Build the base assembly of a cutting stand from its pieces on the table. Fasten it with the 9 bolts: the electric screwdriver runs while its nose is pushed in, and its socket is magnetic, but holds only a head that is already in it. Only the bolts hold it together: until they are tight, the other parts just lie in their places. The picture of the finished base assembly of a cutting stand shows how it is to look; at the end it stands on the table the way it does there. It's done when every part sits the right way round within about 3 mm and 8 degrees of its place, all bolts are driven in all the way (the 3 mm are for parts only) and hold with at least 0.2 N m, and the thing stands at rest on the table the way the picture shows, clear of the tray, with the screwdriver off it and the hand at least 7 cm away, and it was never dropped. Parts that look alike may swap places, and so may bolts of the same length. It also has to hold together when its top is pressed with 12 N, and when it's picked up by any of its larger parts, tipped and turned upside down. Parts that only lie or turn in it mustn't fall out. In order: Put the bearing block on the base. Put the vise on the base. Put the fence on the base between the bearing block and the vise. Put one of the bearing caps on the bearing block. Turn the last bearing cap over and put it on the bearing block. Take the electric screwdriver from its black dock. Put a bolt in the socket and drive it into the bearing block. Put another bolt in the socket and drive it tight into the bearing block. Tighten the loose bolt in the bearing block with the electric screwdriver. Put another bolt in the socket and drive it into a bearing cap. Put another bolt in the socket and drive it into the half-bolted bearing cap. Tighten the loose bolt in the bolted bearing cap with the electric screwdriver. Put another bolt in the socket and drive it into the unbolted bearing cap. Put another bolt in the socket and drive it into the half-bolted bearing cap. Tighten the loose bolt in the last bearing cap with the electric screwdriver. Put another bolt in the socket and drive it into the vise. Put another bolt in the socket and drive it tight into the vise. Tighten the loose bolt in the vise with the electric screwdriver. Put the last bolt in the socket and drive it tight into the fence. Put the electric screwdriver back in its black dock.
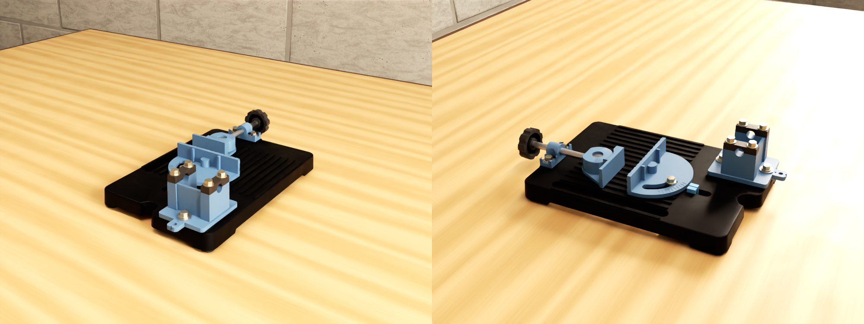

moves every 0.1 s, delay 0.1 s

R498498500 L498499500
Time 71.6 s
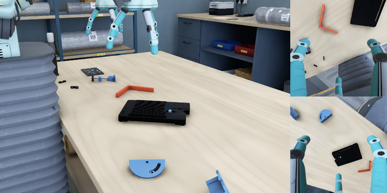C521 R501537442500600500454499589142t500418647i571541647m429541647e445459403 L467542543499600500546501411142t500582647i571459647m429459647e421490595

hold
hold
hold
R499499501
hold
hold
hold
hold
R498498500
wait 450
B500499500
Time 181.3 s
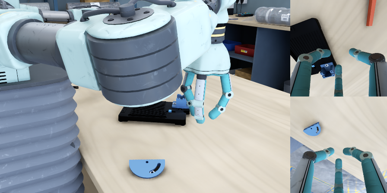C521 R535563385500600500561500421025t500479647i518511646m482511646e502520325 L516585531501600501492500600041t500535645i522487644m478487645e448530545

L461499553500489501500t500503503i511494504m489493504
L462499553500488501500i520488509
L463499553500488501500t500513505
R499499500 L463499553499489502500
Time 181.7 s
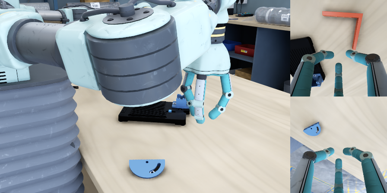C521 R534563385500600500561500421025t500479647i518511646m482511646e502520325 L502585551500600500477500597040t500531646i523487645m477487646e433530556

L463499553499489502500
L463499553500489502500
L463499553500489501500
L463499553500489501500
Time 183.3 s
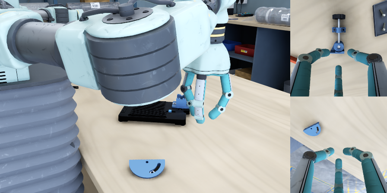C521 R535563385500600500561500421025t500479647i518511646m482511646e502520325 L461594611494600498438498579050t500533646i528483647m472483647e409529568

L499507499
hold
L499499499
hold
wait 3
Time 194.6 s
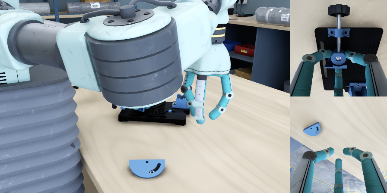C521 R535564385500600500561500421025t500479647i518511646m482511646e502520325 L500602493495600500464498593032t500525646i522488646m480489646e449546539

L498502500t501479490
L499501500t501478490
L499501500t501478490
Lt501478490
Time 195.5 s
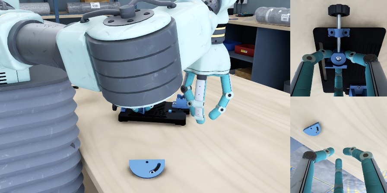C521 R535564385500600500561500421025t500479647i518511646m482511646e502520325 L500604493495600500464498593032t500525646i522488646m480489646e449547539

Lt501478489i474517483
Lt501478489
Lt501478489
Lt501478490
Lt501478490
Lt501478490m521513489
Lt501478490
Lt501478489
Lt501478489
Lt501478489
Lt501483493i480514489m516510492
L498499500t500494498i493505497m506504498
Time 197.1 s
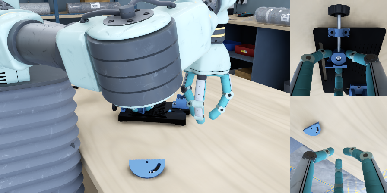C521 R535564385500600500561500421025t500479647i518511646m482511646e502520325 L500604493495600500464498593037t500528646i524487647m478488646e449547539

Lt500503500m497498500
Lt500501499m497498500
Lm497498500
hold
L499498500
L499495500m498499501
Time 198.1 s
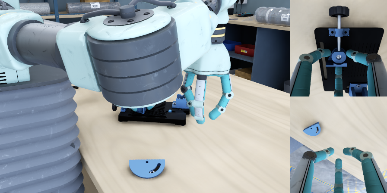C521 R535564385500600500561500421025t500479647i518511646m482511646e502520325 L500602493495600500464498593045t500530646i527485647m473485646e449546539

L498476500
L499479500
L499484500
hold
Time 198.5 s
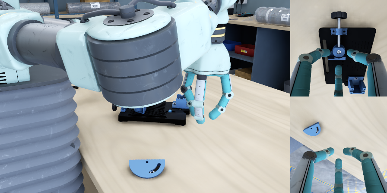C521 R535564385500600500561500421025t500479647i518511646m482511646e502520325 L500594493495600500464498593047t500532646i528484647m473484646e450541540

hold
hold
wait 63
R498499501t500495500i505502500m495502500
R496500503500502499500t500487500i512506500m488507500
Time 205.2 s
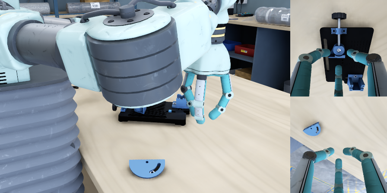C521 R535564385500600500561500421025t500479647i518511646m482511646e502520325 L500592493495600500464498593048t500532646i528484647m472484646e450539540

R493503506500504499500t500479500i518510500m482510500
R485508514500509500500t500475500i523513500m477513500
R476515523500514500500t500473500i524514500m476514500
R467522533500520500500t500476500i523513500m477513500
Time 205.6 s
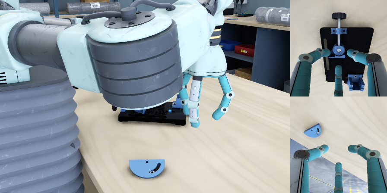C521 R533565387500600500557500418063t500459647i534519647m466519647e502521326 L500592493495600500464498593048t500532646i528484647m472484646e450539540

R461526539500524500500
R458528542500526500500t500492499
R457528542500526500500
R460527539500525500500
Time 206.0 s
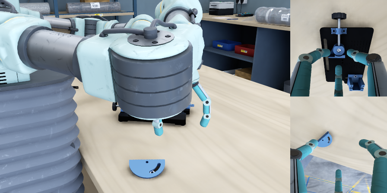C521 R520574400500600499532499405112t500436647i555532647m445532647e507528333 L500592493495600500464498593048t500532646i528484647m472484646e450539540

R464526534500522500500 L498498500
R473528525500517500500
R482531517501511500500
R491536508
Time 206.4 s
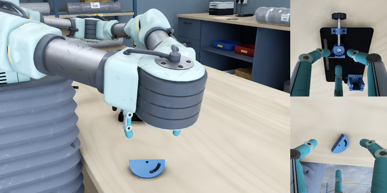C521 R507585413500600498505498400113t500435646i556532647m444532647e513538345 L500592493495600500464498593048t500532646i528484647m472484646e450539540

R496537503
R498529500500501500500
R498517500
R499507500 L499499501
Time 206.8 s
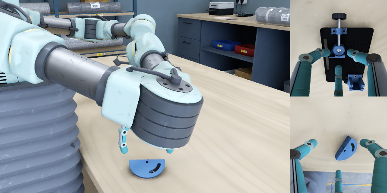C521 R505598415500600499500499400113t500435646i556532647m444532647e511546346 L500592493495600500464498593048t500532646i528484647m472484646e450539540

hold
R499499500
hold
hold
hold
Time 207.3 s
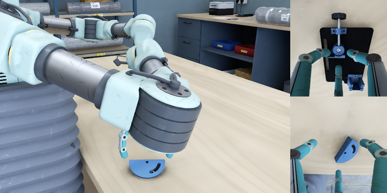C521 R505600415500600499500499400113t500435646i556532647m444532647e511547345 L500592493495600500464498593048t500532646i528484647m472484646e450539540

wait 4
R499500500
R499503500500499500500
R499509500
R498516500501499500500
R498518500
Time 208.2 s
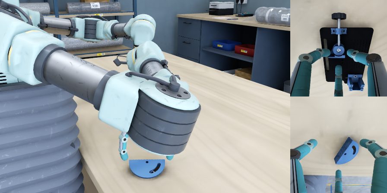C521 R505603415500600499501499400113t500435646i556532647m444532647e510548345 L500592493495600500464498593048t500532646i528484647m472484646e450539540

R499517500
R499513500500499500500
R499510500
R499506500t500505500i496498500m504498500
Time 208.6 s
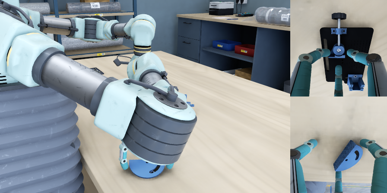C521 R505609415500600500501500400113t500435646i556532647m444532647e509551344 L500592493495600500464498593048t500532646i528484647m472484646e450539540

R499502499
Rt500507500i496498500m504498500
R498499498t500503500i496498500m504498500
R499499498i496498500m504498500
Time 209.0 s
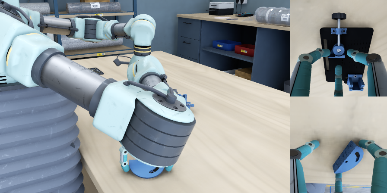C521 R505610414500600500502500400105t500441646i553531647m447531647e509552344 L500592493495600500464498593048t500532646i528484647m472484646e450539540

R499499497i496498500m505498500
R499499497t500508500i495498500m505498500
R499499497i495498500m501500500
R499499497t500509500i499500500m500501500
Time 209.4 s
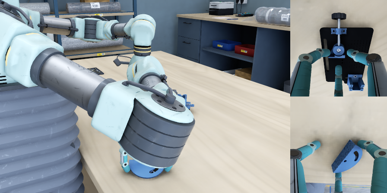C521 R505610413500600500502500400098t500445646i551529646m449529646e508551343 L500592493495600500464498593048t500532646i528484647m472484646e450539540

R499499496t500496500i496499500m504499500
R499499496t500499500i491496500m511495500
R499499496t500505500i483491499m519490499
R499498497i483492499
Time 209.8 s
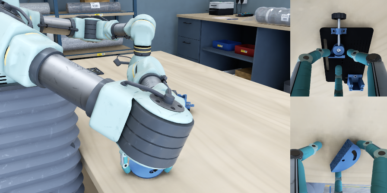C521 R506610412500600500502500400094t500447646i549526646m450527646e508551342 L500592493495600500464498593048t500532646i528484647m472484646e450539540

Rt500511499i479490498m522489498
R498497499t500504500i489495499m511495499
R498497499t500505499i492496499m508496499
R499497499i495497499m505498499
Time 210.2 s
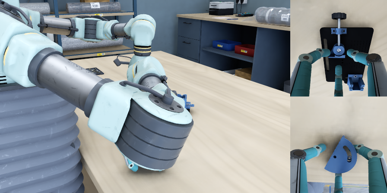C521 R505610411500600500502500400060t500457646i531518645m469517645e507551341 L500592493495600500464498593048t500532646i528484647m472484646e450539540

Rt500520496i482490494m518490494
R499498500t500519496i482490494m517490494
Ri486492496m514492496
Rt500490503i516510505m484509505
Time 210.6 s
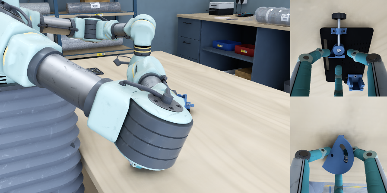C521 R506609411500600500502500400028t500473643i517510641m483510641e507550340 L500592493495600500464498593048t500532646i528484647m472484646e450539540

Rt500486504i523513507m477513507
Rt500485504i523513506m477513506
Rt500495501i511506502m492504501
Rt500501499m501499499
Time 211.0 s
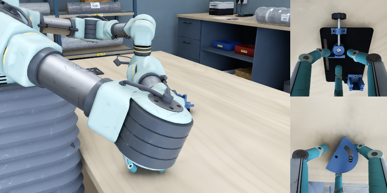C521 R505609411500600500502500400069t500459647i538522648m463521647e507550340 L500592493495600500464498593048t500532646i528484647m472484646e450539540

Rt500503499i499499499m504498499
Ri498498500m504498500
Ri496497499
Ri495497499m504498499
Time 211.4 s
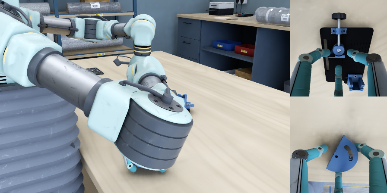C521 R505609411500600500502500400065t500462646i538522647m465520647e507550340 L500592493495600500464498593048t500532646i528484647m472484646e450539540

Ri495497499m504498499
Ri495497499m504498499
Ri496498500
Ri496498500
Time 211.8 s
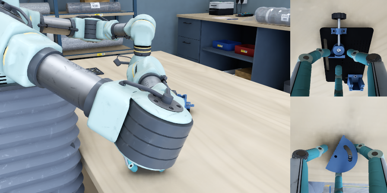C521 R506609411500600500502500400060t500462646i534519646m468519646e507550340 L500592493495600500464498593048t500532646i528484647m472484646e450539540

hold
hold
Rm501500500
hold
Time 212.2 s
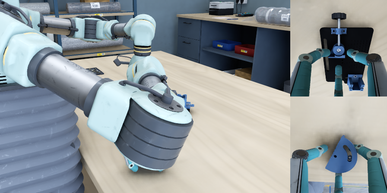C521 R506609411500600500502500400058t500462646i532518647m469518646e507550340 L500592493495600500464498593048t500532646i528484647m472484646e450539540

R499498500t500499501i500501500m499501501
R499496499i501501500
R499495500t500499500m498501500
R499493502
R499491504t500503499i497498499m503498499
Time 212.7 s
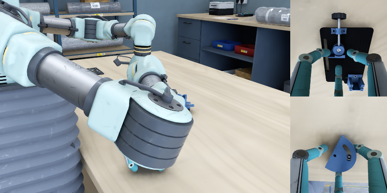C521 R506609411500600500502500400060t500461647i533519647m467519647e507550340 L500592493495600500464498593048t500532646i528484647m472484646e450539540

R499490505t500507499i493496498m508495498
R499490505t500509499i490494498m511494498
R499490505t500508498i490494497m511493497
R498489505t500503499i496497499m505497499
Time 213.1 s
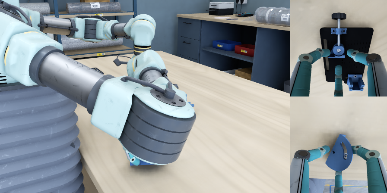C521 R506606412500600500502500400045t500468646i526515645m474515645e508549342 L500592493495600500464498593048t500532646i528484647m472484646e450539540

R498489506t500507498i493496498m508495498
R499489507t500504500i497498500m504498500
R499490508t500506499i495497499m505497499
R499492508t500503500i498499500m502499500
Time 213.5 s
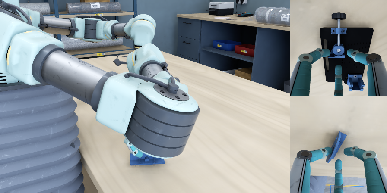C521 R505602414500600500502500400031t500474645i519511643m481511644e510548344 L500592493495600500464498593048t500532646i528484647m472484646e450539540

R498494508t500504499i497498499m503498499
R498496507t500505499i495497499m505497499e502504509
Rt500505499
R499498502i496498499m504498499
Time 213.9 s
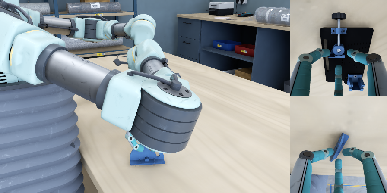C521 R505600417500600500502500400021t500479644i515509643m485508643e511548347 L500592493495600500464498593048t500532646i528484647m472484646e450539540

Rt500503500i497498500m503498499
Rt500501501i499500501m500500501
Rt500503500i498499500m502499500
Rt500503500i497498500m503498500
Rt500504499i496498499m504498499
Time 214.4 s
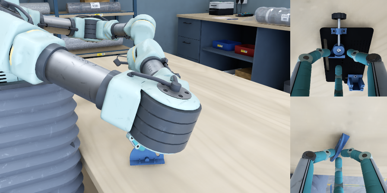C521 R505600417500600500502500400014t500483644i512507643m488507643e511548347 L500592493495600500464498593048t500532646i528484647m472484646e450539539

Ri496498499m504498499
Rt500504499i497498499m503498499
hold
Rt500503500i498499500m502499500
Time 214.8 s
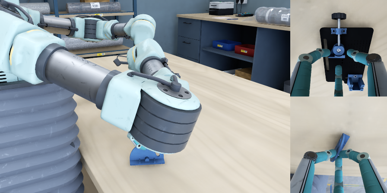C521 R505600417500600500502500400005t500486644i508504642m493505642e511548347 L500592493495600500464498593048t500532646i528484647m472484646e450539540

Rt500503500i498499500
Rt500504499m502498499
Rt500504499i497498499m503498499
Rt500505499
hold
Rt500505498i497498499m504497498
Rt500505498i496498499
hold
Rm504497498
Rt500506498m505497498
hold
Ri496497498m505496498
hold
Rm505496497
Rt500506497
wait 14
R499499500t500508496i493496495m508494495 Lt500496500i496502500m503502500
R499495500t500516491i484490488m517489487 L498498500499501499500t500488500i490506500m510506500
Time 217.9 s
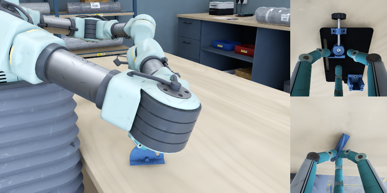C521 R505600417500600500502500400002t500488645i506504643m494504644e511548347 L500592493495600500464498593048t500532646i528484647m472484646e450539539

R499489500t500522486i477487480m523485479 L498497500498504499500
R499479500t500522486m523486480 L496495500496511497500t500494498i491505497m508505497
R499470501t500522486i477486480m524486480 L494493500494520495500t500485493i480511489m519511490
R498463501 L491490500491530491500t500478488i472516481m527516482
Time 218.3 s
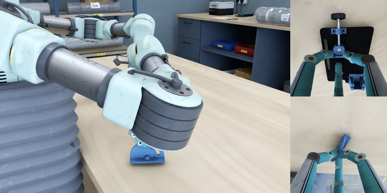C521 R505597417500600500502500400000t500489644i505504643m495504643e512546348 L500592493496600498469501595026t500521646i519490646m481489646e449539541

R498461502500501500500 L490487500488538487500t500479490i475514484m525514485
R498461503500504501500 L489485499488543483500t500490495i487507492m513507492
R498463507501509502500 L489484499488546481500t500512506i512492508m489492508
R498471516502521504500 L488485499490547478500
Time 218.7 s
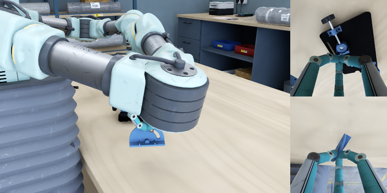C521 R505584418500600500500500400000t500489644i505504643m495504643e515539349 L497588493507599485514514598000t500509641i505498639m494498639e441540548

R497479526503533506500 L489485500492546476500t500510505
R496485536503546509500 L488485500494545473500t500503502
R495487543503555512500 L488484500495544471500t500501501e465513518
R495487546502559514500e506519540 L488485500496543468500
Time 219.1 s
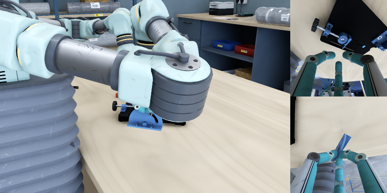C521 R505576426493600505464502407000t500489644i505504643m495504643e517539357 L494583492521592466569511572022t500520647i516491646m484491646e429543557

R495487546501561516500e505516539 L488485499498542466500
R495486546499561517500e504511538 L488484499500539464500
R494487547497560519500 L487486498502537463500
R495486547495559521500e500512541 L488485498503535461500
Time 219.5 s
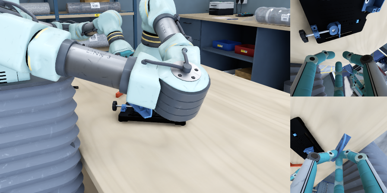C521 R503572443482597516410490457000t500489644i505504643m495504643e519546371 L490577491533579448594478527023t500520647i517491646m483490646e416547562

R495487547494559523500 L489485498504534459500
R495487547492558524500e496512540 L489486498505531458500
R495488545491556525500e495511539 L490487498506527459500
R496488541490549523500 L491489498505521465500
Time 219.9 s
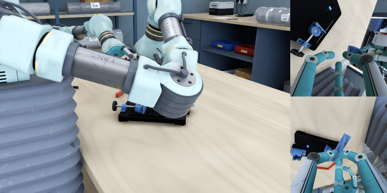C521 R501567461471592526411464528000t500489644i505504643m495504643e519551387 L487572490544562435574434487023t500520647i517491646m483490646e403551565

R496490533491541520500 L494491498504515472500
R497493522494528514500 L496494498503509481500
R498496512497516509500 L498496498502505489500
R499497504499507504500 L498497498
